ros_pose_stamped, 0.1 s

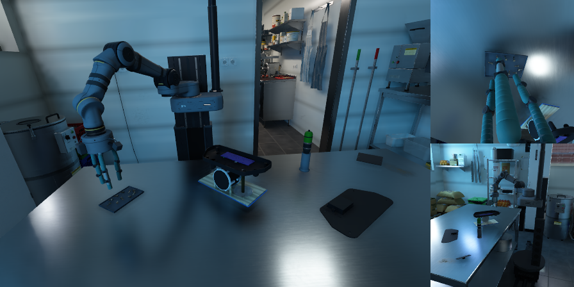R 575 -293 94, -1 1 -100, -95 -30 1, 56. Base. Camera 1294 107 512, -93 3 -37, 5 100 -5
pose: {position: {x: 0.5753, y: -0.2929, z: 0.0939}, orientation: {x: -0.807, y: 0.591, z: 0.005, w: 0.000}}
gripper: {position: 0.0563}
base: {forward: 0.0000, left: 0.0000, turn_left: 0.000}

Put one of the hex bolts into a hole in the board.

pose: {position: {x: 0.5993, y: -0.2784, z: 0.0707}, orientation: {x: -0.827, y: 0.562, z: -0.001, w: -0.002}}
base: {forward: 0.0000, left: 0.0002, turn_left: 0.000}
